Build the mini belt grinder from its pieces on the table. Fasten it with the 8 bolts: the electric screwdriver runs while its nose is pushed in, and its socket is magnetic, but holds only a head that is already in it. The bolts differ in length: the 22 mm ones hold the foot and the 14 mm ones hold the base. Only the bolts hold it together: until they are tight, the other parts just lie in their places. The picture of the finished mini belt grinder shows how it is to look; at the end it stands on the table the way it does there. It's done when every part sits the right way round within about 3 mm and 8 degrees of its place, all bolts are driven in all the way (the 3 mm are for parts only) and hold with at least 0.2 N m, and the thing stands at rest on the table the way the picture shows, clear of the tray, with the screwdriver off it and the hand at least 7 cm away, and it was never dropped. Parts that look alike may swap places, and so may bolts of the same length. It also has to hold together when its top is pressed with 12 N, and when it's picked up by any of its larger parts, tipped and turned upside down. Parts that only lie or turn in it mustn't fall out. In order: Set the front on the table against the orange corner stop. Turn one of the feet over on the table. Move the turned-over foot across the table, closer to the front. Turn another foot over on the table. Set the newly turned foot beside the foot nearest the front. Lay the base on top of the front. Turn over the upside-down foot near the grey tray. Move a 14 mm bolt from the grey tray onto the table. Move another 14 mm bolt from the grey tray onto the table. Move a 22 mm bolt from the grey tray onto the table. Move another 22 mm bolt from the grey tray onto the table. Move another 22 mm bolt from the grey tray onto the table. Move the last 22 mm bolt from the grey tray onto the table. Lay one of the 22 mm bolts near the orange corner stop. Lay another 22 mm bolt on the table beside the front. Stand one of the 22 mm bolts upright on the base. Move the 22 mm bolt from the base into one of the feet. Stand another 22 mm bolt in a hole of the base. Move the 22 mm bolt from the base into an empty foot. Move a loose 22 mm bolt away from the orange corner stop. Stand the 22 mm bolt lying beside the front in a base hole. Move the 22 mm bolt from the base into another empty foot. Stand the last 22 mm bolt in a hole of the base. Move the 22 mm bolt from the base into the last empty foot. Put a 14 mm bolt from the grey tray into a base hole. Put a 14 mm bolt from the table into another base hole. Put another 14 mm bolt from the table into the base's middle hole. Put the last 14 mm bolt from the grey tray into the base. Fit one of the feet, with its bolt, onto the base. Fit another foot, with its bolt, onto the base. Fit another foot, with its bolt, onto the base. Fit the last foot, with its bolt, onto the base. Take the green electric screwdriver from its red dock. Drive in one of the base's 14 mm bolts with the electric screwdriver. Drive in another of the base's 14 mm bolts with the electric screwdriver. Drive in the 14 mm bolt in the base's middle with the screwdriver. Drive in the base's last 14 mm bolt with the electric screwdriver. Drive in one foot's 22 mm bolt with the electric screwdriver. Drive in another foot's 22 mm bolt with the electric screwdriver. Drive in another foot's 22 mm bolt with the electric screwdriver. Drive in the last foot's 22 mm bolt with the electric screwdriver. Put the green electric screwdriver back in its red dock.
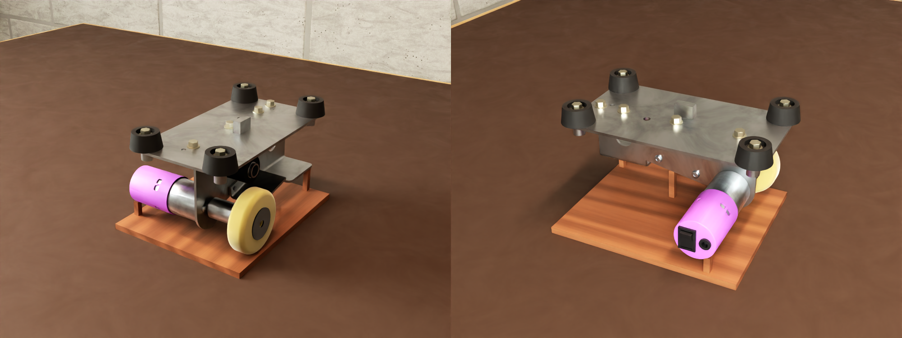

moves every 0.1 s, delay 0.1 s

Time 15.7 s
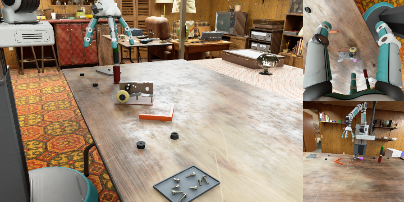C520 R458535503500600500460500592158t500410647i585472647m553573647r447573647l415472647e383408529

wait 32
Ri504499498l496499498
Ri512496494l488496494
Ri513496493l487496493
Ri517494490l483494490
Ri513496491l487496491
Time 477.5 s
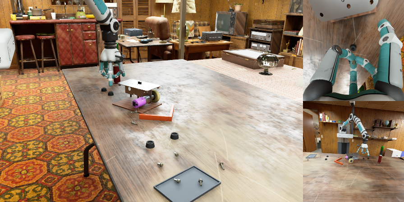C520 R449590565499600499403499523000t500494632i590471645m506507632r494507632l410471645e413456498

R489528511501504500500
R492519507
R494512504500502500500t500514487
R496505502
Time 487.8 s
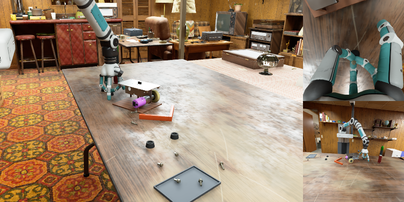C520 R448607568499600500404499528000t500494632i589471645m506507632r494507632l411471645e415471504

R497498497
R497499497
hold
hold
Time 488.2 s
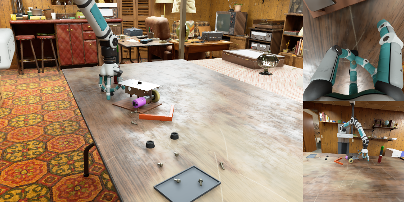C520 R447606568499600500404499528000t500494632i589471645m506507632r494507632l411471645e414470504

Rm491491490
R500499499
hold
R500500499
hold
R499500499
R499500499
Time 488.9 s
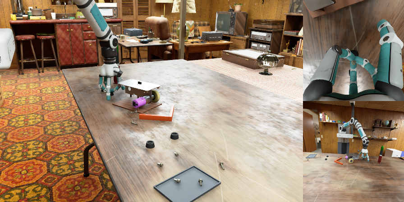C520 R447607568499600499404499528000t500494632i589471645m505507632r494507632l411471645e414471504

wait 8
R500499499
hold
hold
R499499498
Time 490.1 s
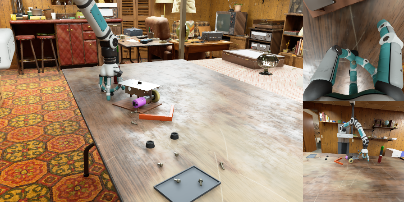C520 R447607568499600499404499528000t500494632i589471645m506507632r494507632l411471645e414471504

hold
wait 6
R500498499
R500497499
R500497500
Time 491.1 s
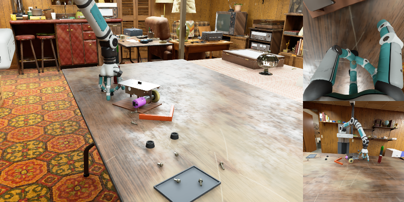C520 R447606568499600499404499528000t500494632i589471645m505507632r494507632l411471645e414471504

hold
R499498500
hold
hold
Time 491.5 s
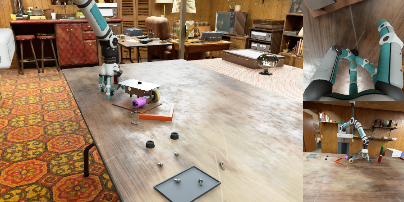C520 R447606568499600500404499528000t500494632i589471645m505507632r494507632l411471645e414471504

R500499499
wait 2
R499500499
hold
R500500499
R500500499
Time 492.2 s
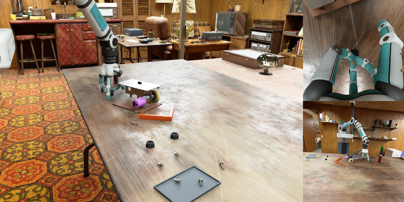C520 R447606568499600500404499528000t500494632i589471645m505507632r494507632l411471645e414471504

Rm491491491
hold
R499500498
hold
Rr512489486
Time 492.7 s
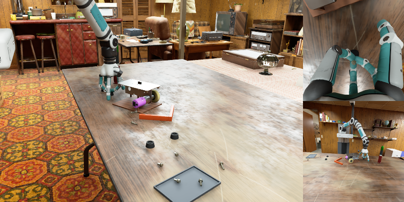C520 R447607568499600500404499528000t500494632i589471645m505507632r494507632l411471645e414471504

hold
R500499499
hold
hold
R499500498r511489486
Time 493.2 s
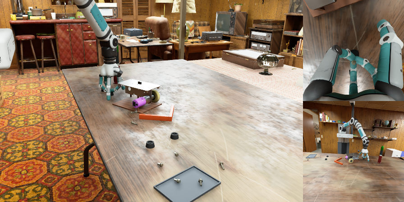C520 R447607568499600500404499528000t500494632i589471645m506507632r495507632l411471645e414471504

hold
hold
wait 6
R499499499
R499498499
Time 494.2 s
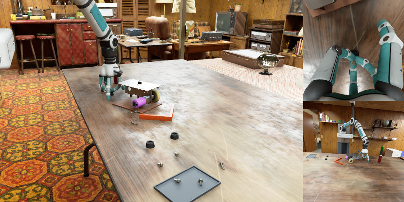C520 R447607568499600500404499528000t500494632i589471645m505507632r494507632l411471645e414471504

hold
R500498498
hold
hold
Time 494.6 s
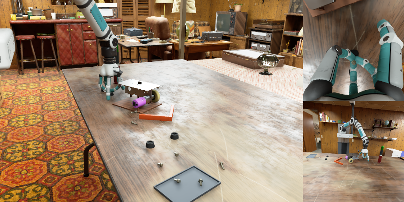C520 R447606568499600499404499528000t500494632i589471645m505507632r494507632l411471645e414471504

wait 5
R499500498
R499501498
hold
R500500499
